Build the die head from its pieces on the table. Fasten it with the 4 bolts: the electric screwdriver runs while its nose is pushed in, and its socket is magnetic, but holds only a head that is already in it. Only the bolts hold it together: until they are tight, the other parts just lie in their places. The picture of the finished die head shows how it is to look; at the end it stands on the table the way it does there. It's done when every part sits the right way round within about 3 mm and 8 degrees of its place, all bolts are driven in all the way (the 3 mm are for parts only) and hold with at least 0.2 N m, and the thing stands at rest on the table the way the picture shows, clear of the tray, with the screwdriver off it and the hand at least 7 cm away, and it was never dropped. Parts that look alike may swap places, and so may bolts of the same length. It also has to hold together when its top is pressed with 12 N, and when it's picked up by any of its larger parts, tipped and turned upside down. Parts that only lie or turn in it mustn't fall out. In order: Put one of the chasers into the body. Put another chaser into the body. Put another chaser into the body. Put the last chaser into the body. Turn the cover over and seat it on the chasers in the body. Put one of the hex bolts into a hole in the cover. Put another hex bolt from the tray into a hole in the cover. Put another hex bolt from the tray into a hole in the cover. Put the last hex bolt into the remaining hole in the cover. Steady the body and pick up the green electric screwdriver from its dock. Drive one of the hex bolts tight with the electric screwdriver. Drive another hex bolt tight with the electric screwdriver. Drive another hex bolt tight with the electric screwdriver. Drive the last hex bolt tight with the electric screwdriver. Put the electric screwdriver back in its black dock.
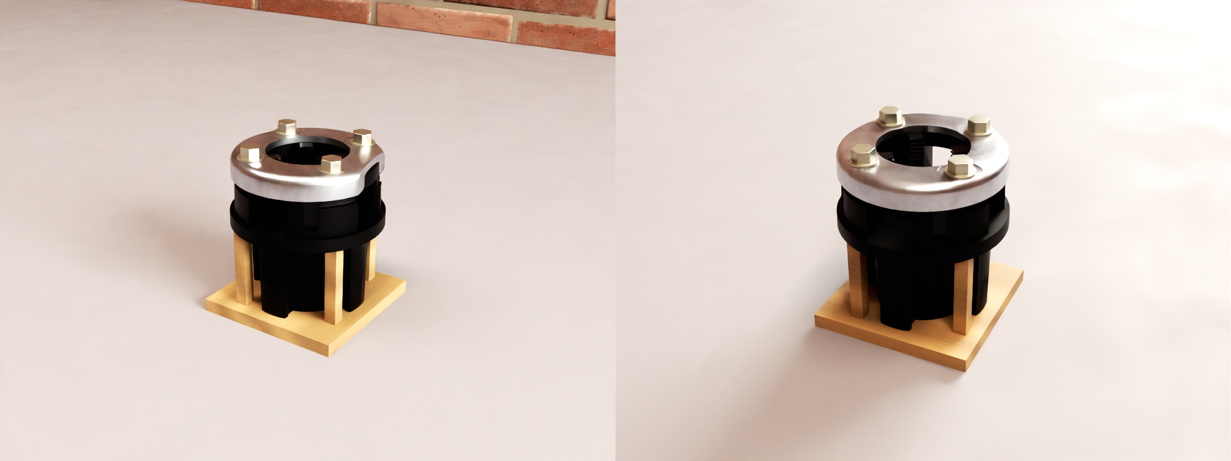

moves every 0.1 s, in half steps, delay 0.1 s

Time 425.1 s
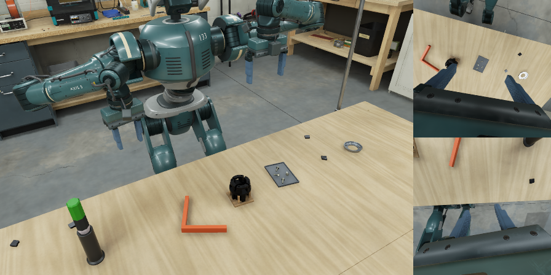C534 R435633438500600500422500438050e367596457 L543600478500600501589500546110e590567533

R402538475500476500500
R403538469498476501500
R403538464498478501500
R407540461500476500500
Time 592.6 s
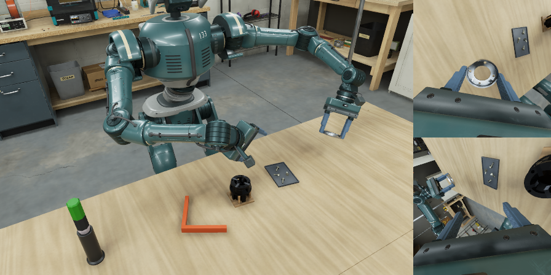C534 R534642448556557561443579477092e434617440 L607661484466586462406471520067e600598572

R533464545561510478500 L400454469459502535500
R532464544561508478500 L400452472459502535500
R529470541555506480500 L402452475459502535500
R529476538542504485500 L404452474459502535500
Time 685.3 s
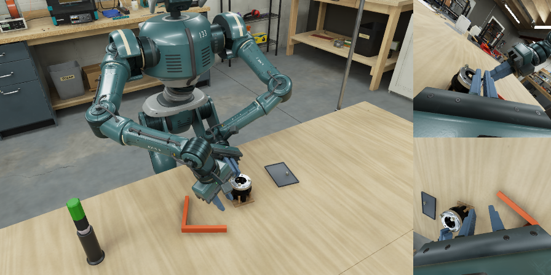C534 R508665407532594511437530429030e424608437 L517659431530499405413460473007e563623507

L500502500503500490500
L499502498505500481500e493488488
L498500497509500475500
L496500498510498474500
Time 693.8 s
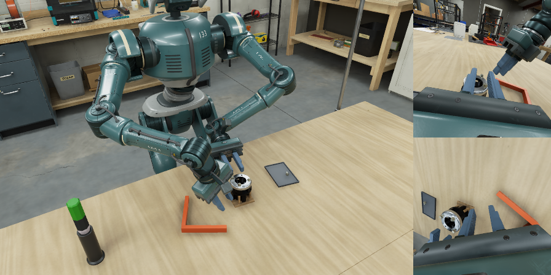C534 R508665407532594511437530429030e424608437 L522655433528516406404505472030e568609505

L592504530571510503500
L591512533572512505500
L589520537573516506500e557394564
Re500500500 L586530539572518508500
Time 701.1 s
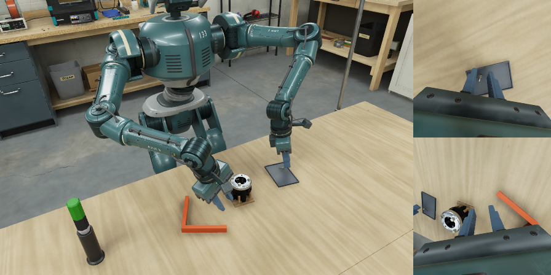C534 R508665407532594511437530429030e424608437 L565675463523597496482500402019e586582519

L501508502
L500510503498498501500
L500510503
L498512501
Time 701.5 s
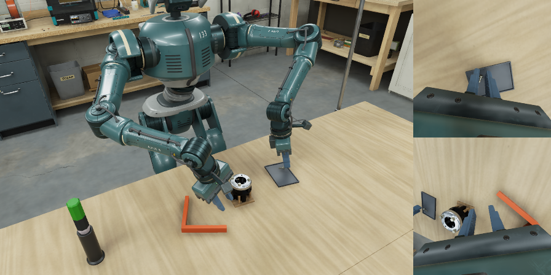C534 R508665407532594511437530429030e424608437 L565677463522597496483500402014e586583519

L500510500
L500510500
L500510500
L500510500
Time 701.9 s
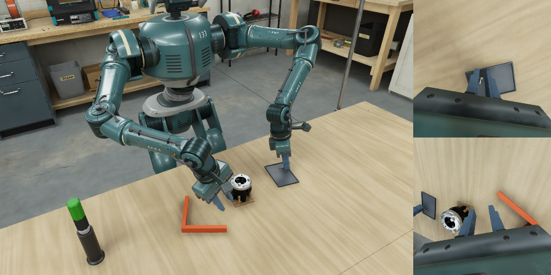C534 R508665407532594511437530429030e424608437 L565679463522597496483499402014e586584519

L500508500
L500508500
L500510500
L500500500
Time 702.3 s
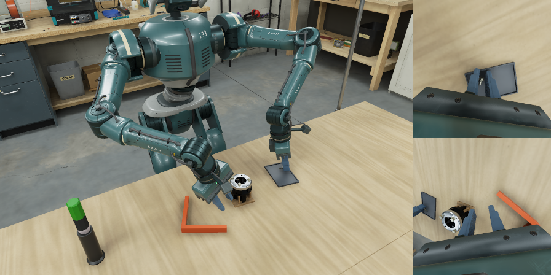C534 R508665407532594511437530429030e424608437 L565681464522597496483499402014e586585518

hold
hold
hold
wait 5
L499498498500500500495
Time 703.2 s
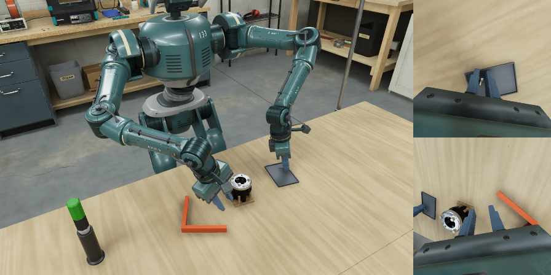C534 R508665407532594511437530429030e424608437 L565681464522597496483500402014e586586518

hold
hold
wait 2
L497500500
L496500501
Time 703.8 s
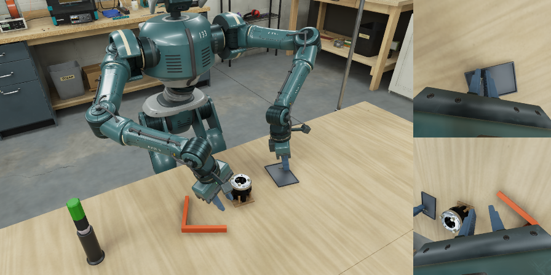C534 R508665407532594511437530429030e424608437 L565681463522597496483499402009e586585518

L496500501
hold
hold
L500500500500500500495
hold
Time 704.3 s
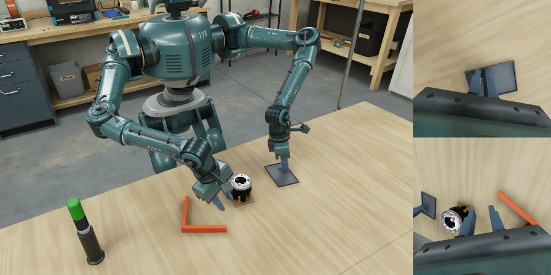C534 R508665407532594511437530429030e424608437 L564681463522597496483500402009e586585518

hold
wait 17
L500498500
L500484500
L498468497
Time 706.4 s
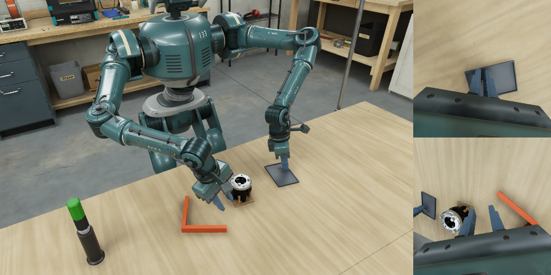C534 R508665407532594511437530429030e424608437 L564679463522597496483500402008e586585518

L487458490489508499500
L474456480477516493500
L460460468462524487500
L448466459451530482500
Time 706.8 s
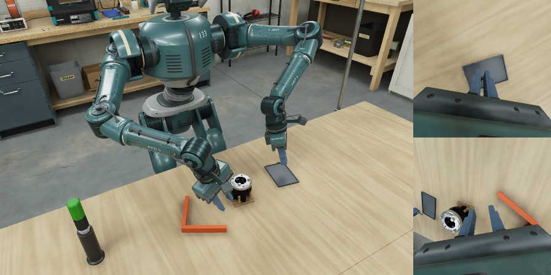C534 R508665407532594511437530429030e424608437 L559671459526594478472485405008e586580520

L443468459448532479500
L441468457447530478500
L440468458446528473500
L438466459447528470500
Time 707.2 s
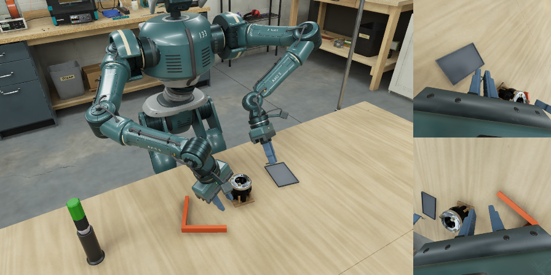C534 R508665407532594511437530429030e424608437 L547664451531573439448459425008e584582516

L437462458446526466500e469552460
Re500500500 L440460458447522465500
L439460461448518462500e458564459
L439458464448516462500e456570466
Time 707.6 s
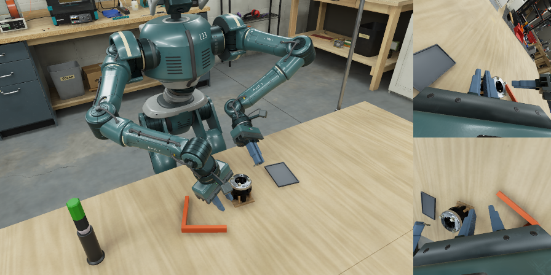C534 R508665407533594511437530429030e424608437 L534656442532536413426452453008e576592507

L445472472452512464500e458580475
L453480476460508468500e462572484
L469502486473504478500e476568498
L484520492486502488500e486556508
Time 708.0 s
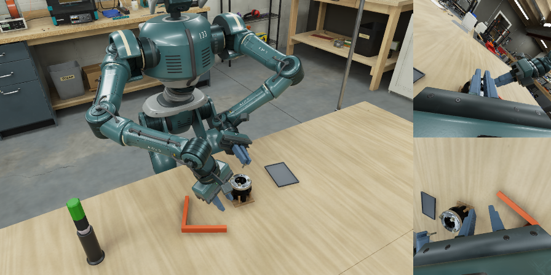C534 R508665407532594511437530429030e424608437 L525652437531503405414458471008e568608504

L496526498494502495500e497540512
L499520498
L502512499e503514508
hold
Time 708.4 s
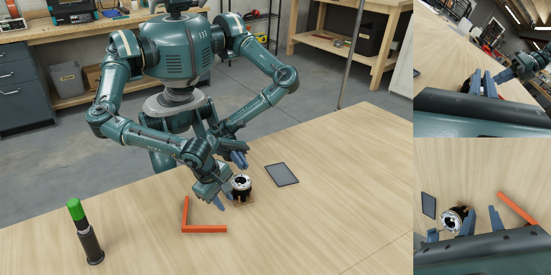C534 R508665407532594511437530429030e424608437 L524656437530499405413459473008e567614505

hold
hold
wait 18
L500502500e502506506
hold
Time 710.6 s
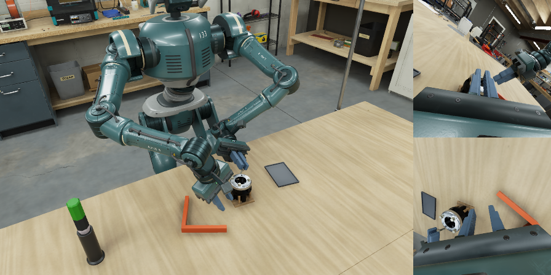C534 R508665407532594511437530429030e424608437 L524656436530500405413459473008e568615506

L500506500e504516512
L500506497
L502506499
L502504499
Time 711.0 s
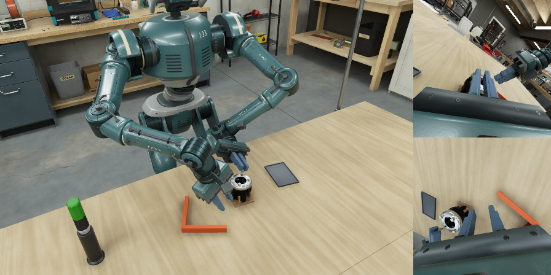C534 R508665407532594511437530429030e424608437 L524658436530500405413459473008e568617508

L503504500
L504502502
L504504502
L504504502
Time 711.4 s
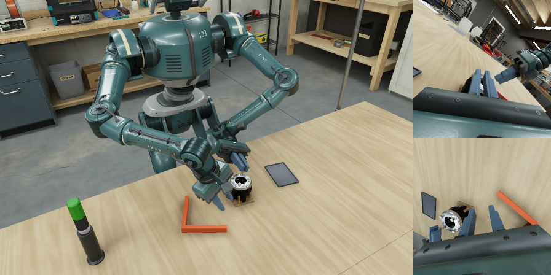C534 R508665407532594511437530429030e424608437 L525658436530499405413459473008e568617508

L503504500502500499500
L503504500504500495500
L499502498506500485500
L496500498507500477500
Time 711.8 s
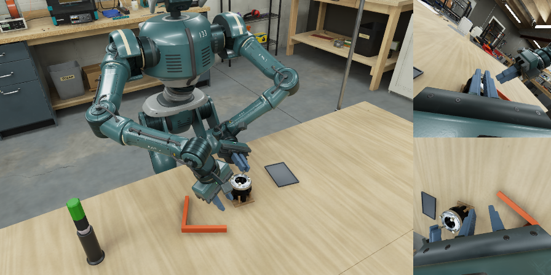C534 R508665407532594511437530429030e424608437 L525658436530500405411464472008e568617508

L494500499508500474500
L494502499509500475500e497506500
L496502498508500478500
L497502500507500482500e501510504
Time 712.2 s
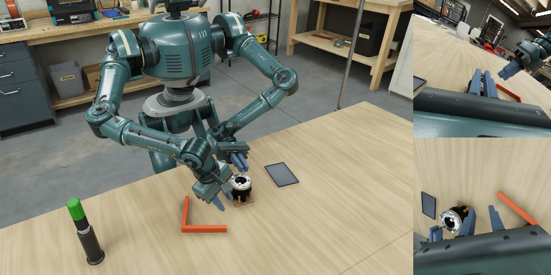C534 R508665407532594511437530429030e424608437 L524658436530500405406482471008e567617507

L497500500505500484500
L496500501505500484500
L497500500505500484500
L497502500506500485500
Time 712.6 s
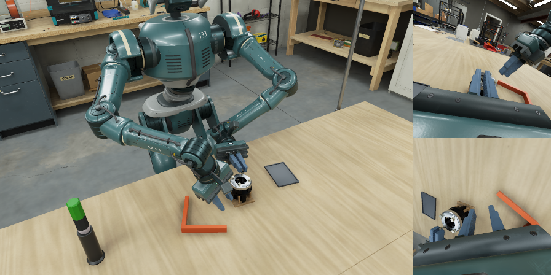C534 R508665407532594511437530429030e424608437 L523658436530500405405495470008e567617506

L497502500504500489500
L497504500e501512507
L498506501
L500506500500500500500e504518512
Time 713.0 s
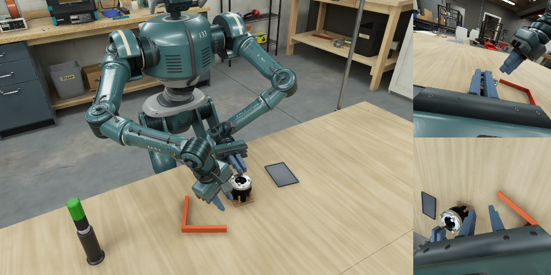C534 R508665407532594511437530429030e424608437 L523659436530500405405500470008e566618507

L500504500
L500504500
hold
hold
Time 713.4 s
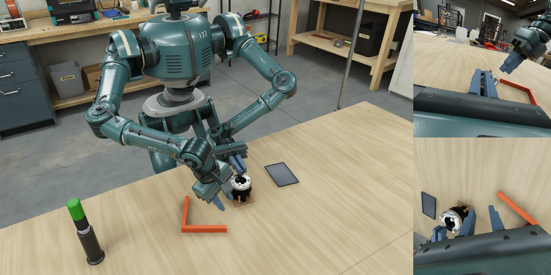C534 R508665407532594511437530429030e424608437 L523660436530500405405500470008e567620508

hold
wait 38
L500502500500500500514
L500502500500500500507
hold
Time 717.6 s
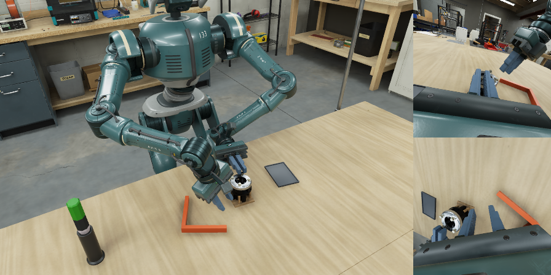C534 R508665407532594511437530429030e424608437 L523660436530499405405500470008e566620508

hold
hold
hold
R496496498500500500530 L500492500
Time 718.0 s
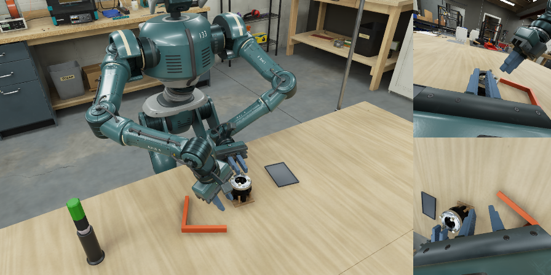C534 R508665407532594511437530429030e424608437 L523660436530499405405500470015e566620508

R484484495500500503500 L500474500503500500500
R466468489498500504500 L501462504509504498540
R444448483498500507500 L501468514522512496540
R428436475497500510500 L504478525534520494540
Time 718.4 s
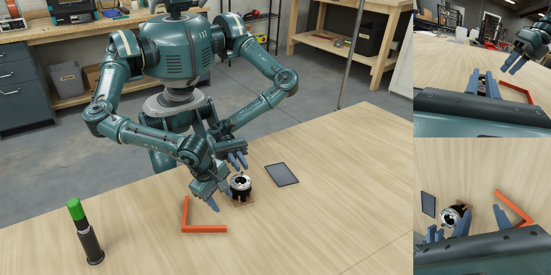C534 R503661405530595510436528428058e419605436 L523655437528504404404502472024e571614509

R422430472497500510500 L503488530539528492540
R421432473497500510500 L504498528542534493540
R421430473497502510500e454458500 L506506521539538492540
R422428474497502510500 L509510511536542495536e541414537
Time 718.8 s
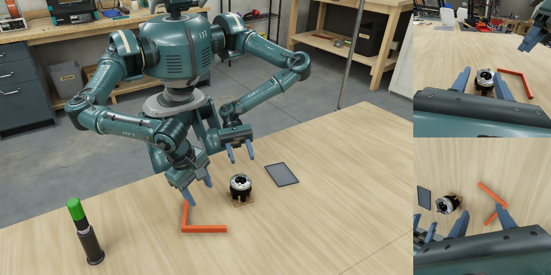C534 R487646400524597508434522428060e408597436 L524653442508530405401512495060e583598515

R420432476497500510500 L510516503532544495500
R416434474497500510500e463464508 L512518493528546496500
R413440469499500511500 L513522487524550499500
R411452470499500511500 L511526484520550502500
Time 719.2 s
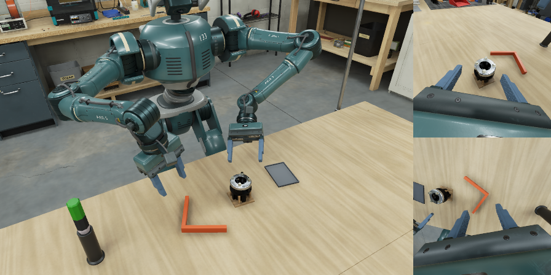C534 R472633395518598505433517428060e402592437 L526655442484548414404514526092e587586521

R407462471497502510500 L511530484516552505500
R407466471497502510500 L511524484511554507500
R404474468497500510500 L512522486506554511500
R401482468497500510500 L513524487503552513500
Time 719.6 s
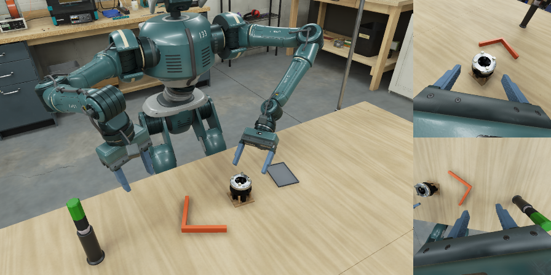C534 R452624389512599504431511428060e394587439 L528660438453556432420507560092e590585525

R399490467496500511500e467486516 L510522487500546513500
R392494465496502511500 L502520486497540512500e481564482
R392496465497502510500 L489518486495530514500
R408500470499500508500 L482518483496522511500
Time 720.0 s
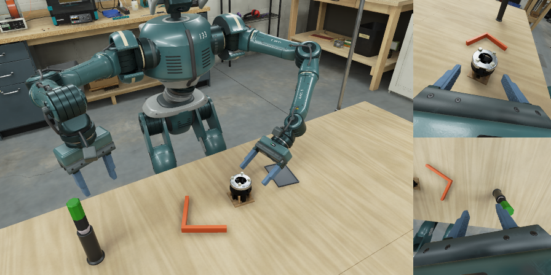C534 R431622382505600501430504428060e387585442 L530665435429551452444501583092e589601525

R440514481498500507500 L474524482498512507500
R471518489 L467522480498506504500
R492512496 L464522483498502501500
R499504498 L467518483
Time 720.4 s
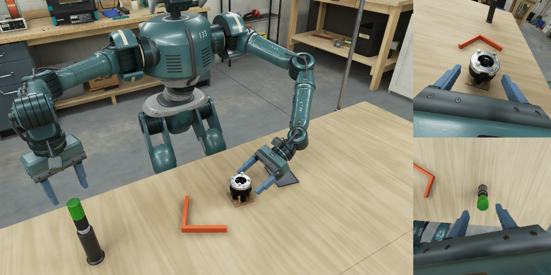C534 R417624378500600500430500428060e384585444 L524670431421545460454500589092e582610518

L476514488
L487508493
hold
hold
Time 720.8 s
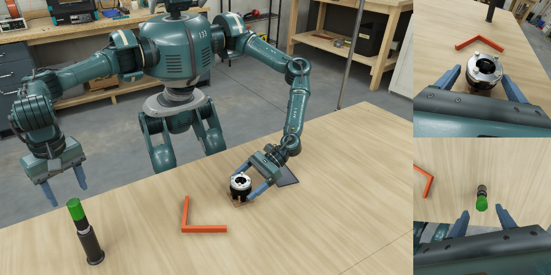C534 R417624377500600500430500428060e384585444 L520673429421545459454500589092e579612516

hold
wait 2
L500500500500500500463
hold
hold
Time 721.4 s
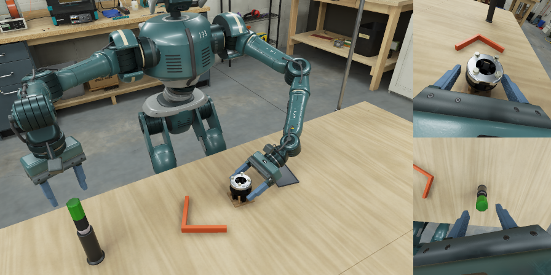C534 R417624378500600500430500428060e384585444 L520673429421545459454500589087e579612516

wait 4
L500502500
L500504500
hold
L502506499
hold
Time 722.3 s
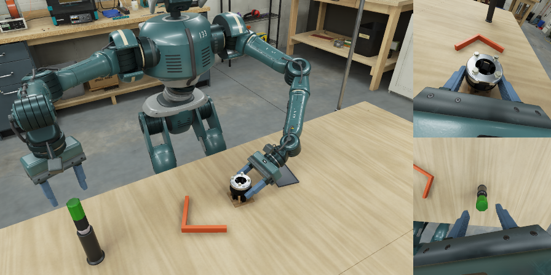C534 R417624378500600500430500428060e384585444 L520673429421545459454500589069e579612516

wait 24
R500504500500506500500
R500510500500516500500
R502522499500530500500
R504534499500544500500
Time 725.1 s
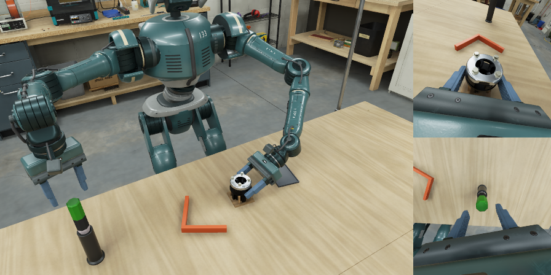C534 R417625378500600500425500434060e384586444 L520673429421545459454500589069e579612516

R504544499500542500484
R502550499500528500500
R499552498502514499500
R499554498
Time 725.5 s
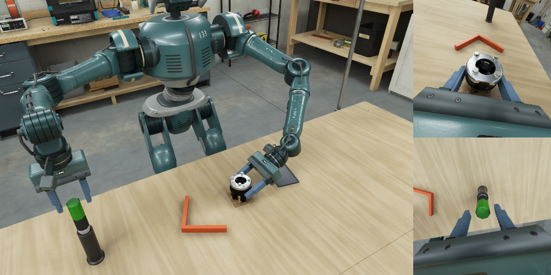C534 R417634378500600500411500455045e383590444 L520673429421545459454500589069e579612516

R499552498500500500500
R497544500
R498534501
R500522500
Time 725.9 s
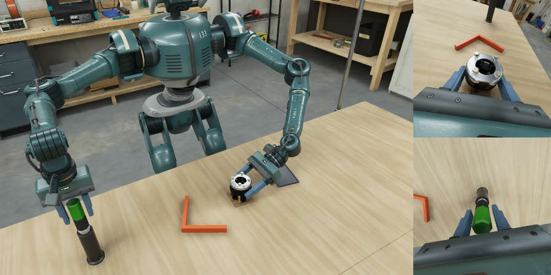C534 R417644378500600500410500456044e383592445 L520673429421545459454500589069e579612516

R503512498
R502506499
hold
hold
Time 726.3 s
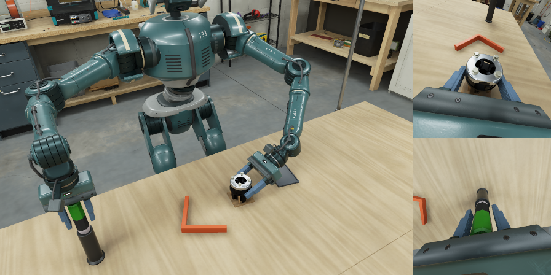C534 R417647378500600500410500456044e383593445 L520673429421545459454500589069e579612516

hold
R502500499
R502500499500500500466
hold
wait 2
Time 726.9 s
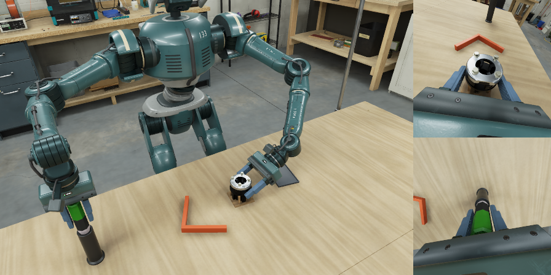C534 R417647378500600500410500456031e383593445 L520673429421545459454500589069e579612516

hold
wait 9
R502496499
R502484499
R502464499
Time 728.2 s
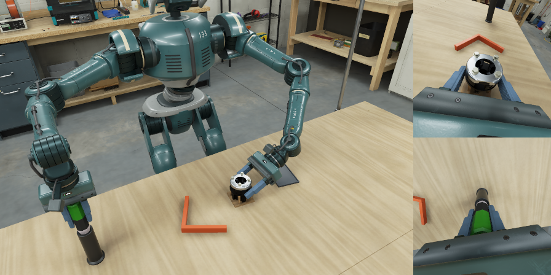C534 R417646378500600500410500456031e383593444 L520673429421545459454500589069e579612516

R500442500
R497428500
R497422500
R500422500e509468495
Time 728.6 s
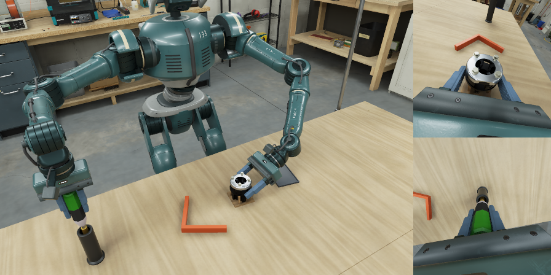C534 R417634378500600500410500456031e383589444 L520673429421545459454500589069e579612516

R503426500
R510432503
R522440508
R539452515
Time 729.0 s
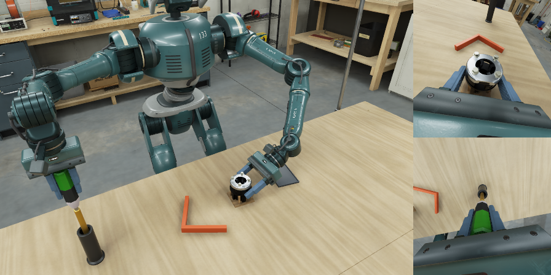C534 R418621378500600500410500456031e385584443 L520673429421545459454500589069e579612516

R558464523
R575478531
R586492539e521494491
R594502543 Le498496497
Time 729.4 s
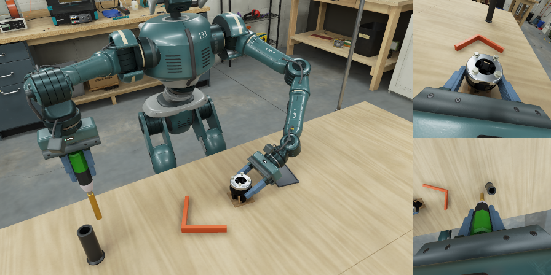C534 R429613383500600500410500456031e389582442 L520673429421545459454500589069e579612516

R599502542
R603502542
R603506544
R602506547
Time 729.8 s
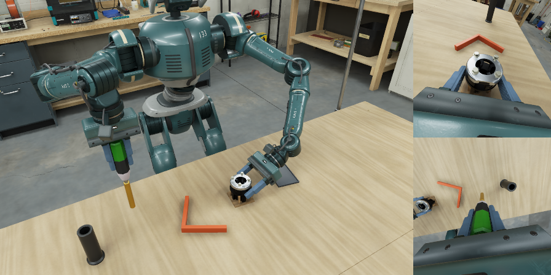C534 R452614393500600500410500456031e398581438 L520673429420545459454500589069e579611515

R597506546
R596506545e554488488
R598508545
R601506546e568486493
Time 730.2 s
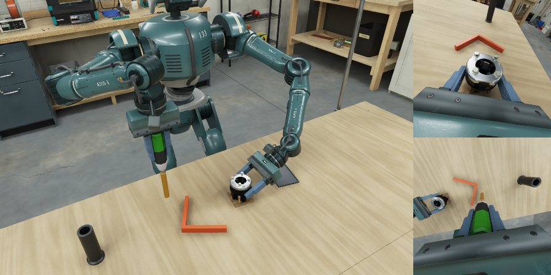C534 R473615402500600500410500456031e410580435 L520673429420545459454500589069e579611515

R598506545
R600502544
R598504545
R600506547e585494508
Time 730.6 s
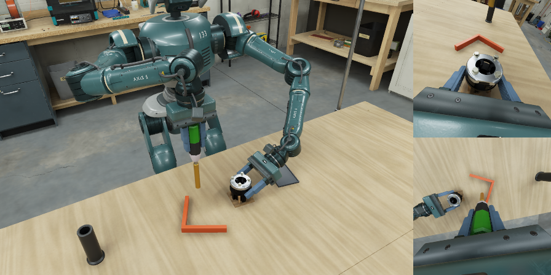C534 R494616412500600500410500456031e426579435 L520673429420545459454500589069e579611515

R600506544
R593506539
R581512533
R558520526
